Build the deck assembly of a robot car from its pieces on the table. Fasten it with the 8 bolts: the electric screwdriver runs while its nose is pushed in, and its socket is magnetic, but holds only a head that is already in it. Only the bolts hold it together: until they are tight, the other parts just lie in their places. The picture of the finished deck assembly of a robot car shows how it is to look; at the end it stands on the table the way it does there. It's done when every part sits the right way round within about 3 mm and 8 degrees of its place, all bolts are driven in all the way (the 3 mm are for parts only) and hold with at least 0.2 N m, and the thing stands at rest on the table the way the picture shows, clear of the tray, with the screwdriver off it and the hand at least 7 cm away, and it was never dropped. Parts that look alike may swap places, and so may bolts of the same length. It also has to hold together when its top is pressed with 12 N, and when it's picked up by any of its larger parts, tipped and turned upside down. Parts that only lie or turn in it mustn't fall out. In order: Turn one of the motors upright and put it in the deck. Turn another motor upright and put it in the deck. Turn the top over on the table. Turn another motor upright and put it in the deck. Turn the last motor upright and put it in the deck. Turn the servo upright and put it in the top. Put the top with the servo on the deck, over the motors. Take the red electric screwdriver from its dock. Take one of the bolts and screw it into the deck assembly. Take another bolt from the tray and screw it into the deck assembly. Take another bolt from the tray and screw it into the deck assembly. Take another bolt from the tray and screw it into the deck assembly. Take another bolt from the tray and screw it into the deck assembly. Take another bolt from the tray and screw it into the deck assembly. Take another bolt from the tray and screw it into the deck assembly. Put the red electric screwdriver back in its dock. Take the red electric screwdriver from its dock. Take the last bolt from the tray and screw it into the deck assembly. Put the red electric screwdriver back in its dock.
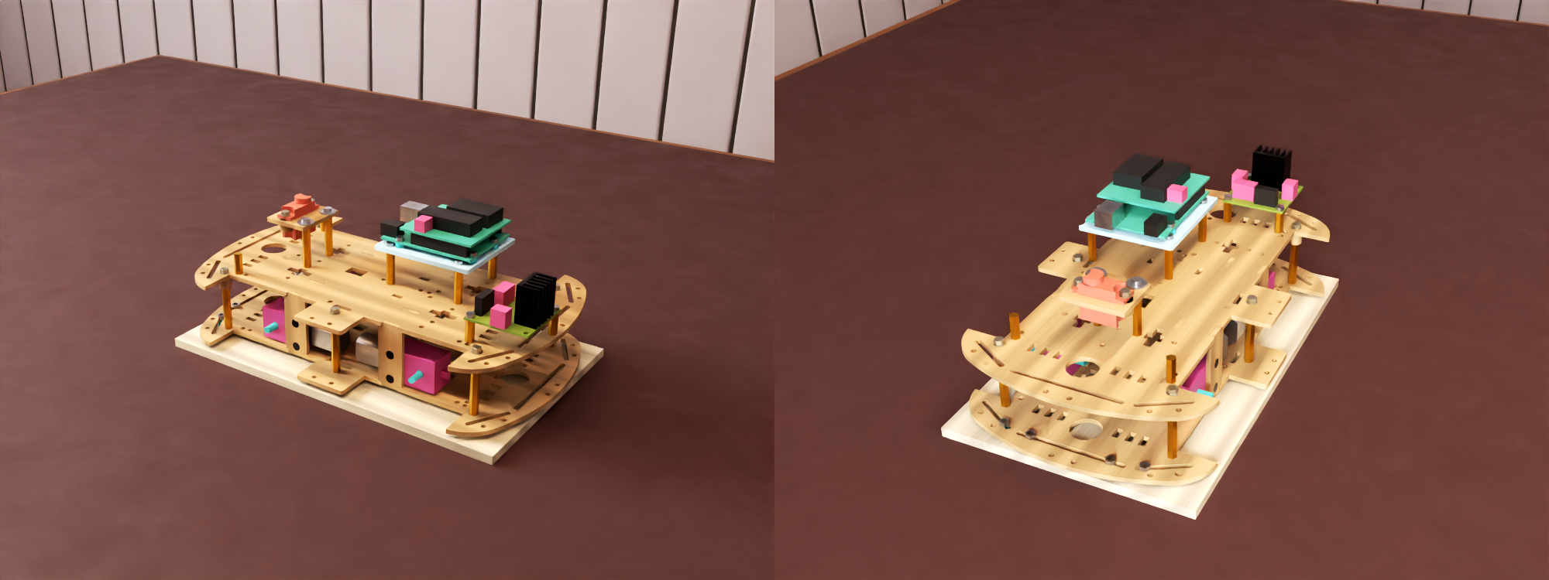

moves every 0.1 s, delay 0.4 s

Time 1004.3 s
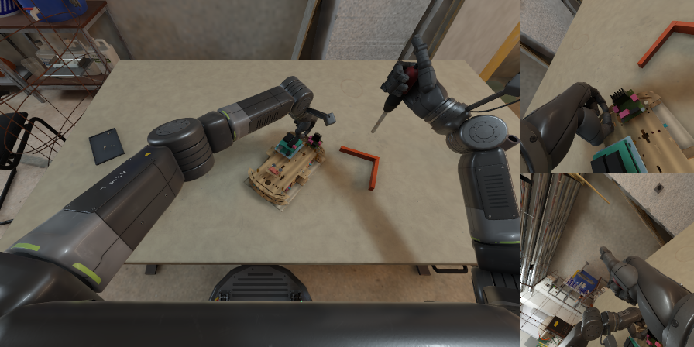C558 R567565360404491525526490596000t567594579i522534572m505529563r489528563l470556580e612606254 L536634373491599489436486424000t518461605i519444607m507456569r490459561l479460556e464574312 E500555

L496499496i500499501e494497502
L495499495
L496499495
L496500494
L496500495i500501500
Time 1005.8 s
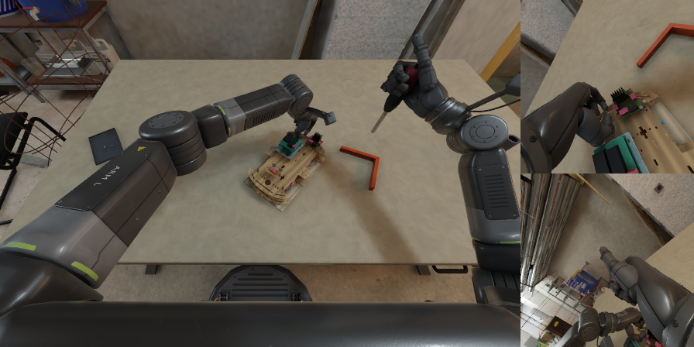C558 R567565360404491525526490596000t567594579i522534572m505529563r489528563l470556580e612606253 L535631372491599489437485424001t518464605i518440607m507456569r490459561l479460556e461571313 E500555

Li500499501
L499499499r500501501
hold
hold
hold
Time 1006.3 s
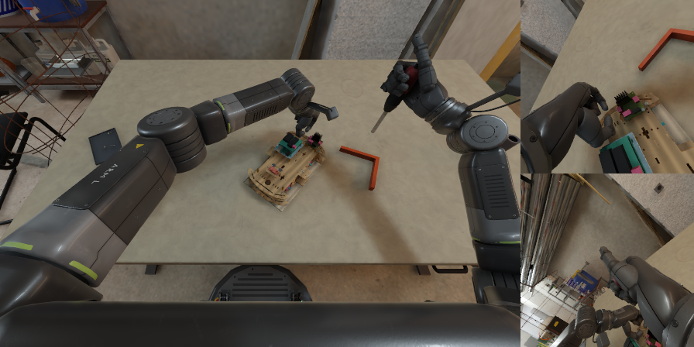C558 R567565360404491525526490596000t567594579i522534572m505529563r489528563l470556580e612606253 L536629372491599489436485424003t517467606i519440608m507457574r490459565l479461559e461570314 E500555

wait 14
R498498499 L499498499
R488499502500498499500 L496488499
R475499506500496499500 L492475499
R462499509500494500500 L482465500501499499500e478480508
R454499512500493500500 L472462501
R450499513500492499500 L460469501502500498500
R449499514500492499500 L453481501502500497500e448495503
R449498515500492499500 L448493502503500497500
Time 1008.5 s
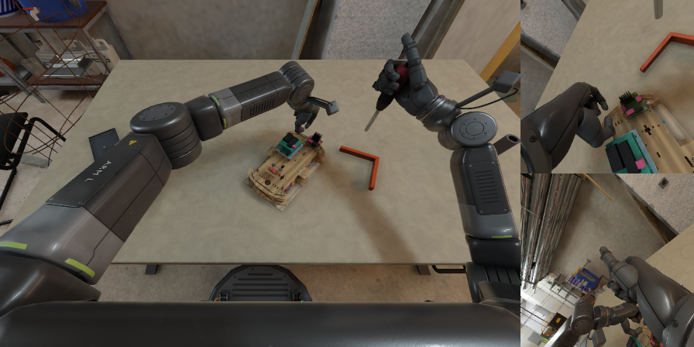C558 R560565362403491521522490597000t567594579i522534572m505529563r489528563l470556580e611606256 L534623372491599489436486424004t517467606i519439608m507456574r490460566l479461559e459568314 E500555

R450499515500492499500 L449501501503500497500
R454506513500491499500 L457515501504500497500
R461519510499491499500 L467530500504500496500
R475532505499491499500 L481535499503500497500
R488540502500492499500 L492530500502500498500e493514494
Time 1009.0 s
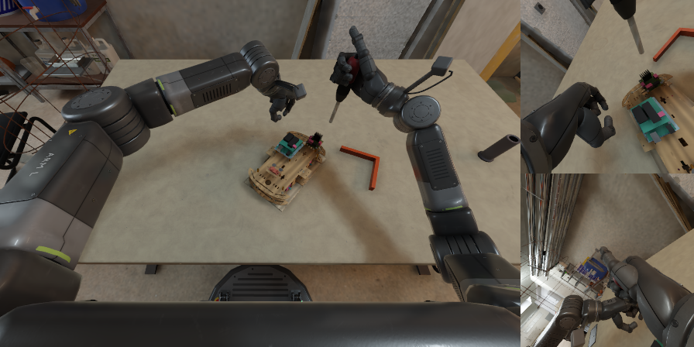C558 R536565369401491507508490599000t567594579i522534572m505529563r489528563l470556580e602608271 L513613373495600494437492423004t517467606i519439608m507456574r490460566l479461559e436562316 E500555

R498536499500495499500 L500516500
R501526499 L500506499
R501513498 L500500498
hold
R499499499
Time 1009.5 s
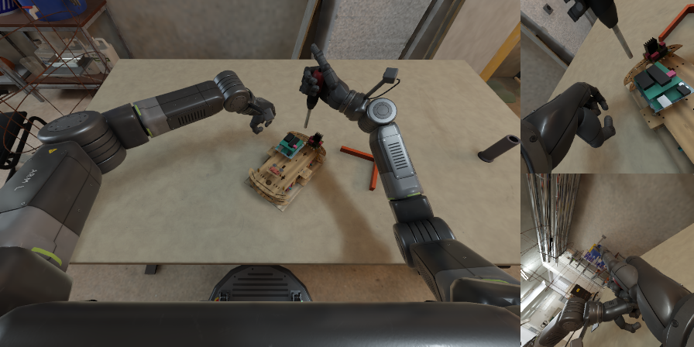C558 R522579372401491492493491599000t567594579i522534572m505529563r489528563l470556580e588611279 L502626374500600499436499423004t517467606i519439608m507456574r490460566l479461559e422571311 E500555

hold
hold
hold
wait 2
R499498499501500500500
hold
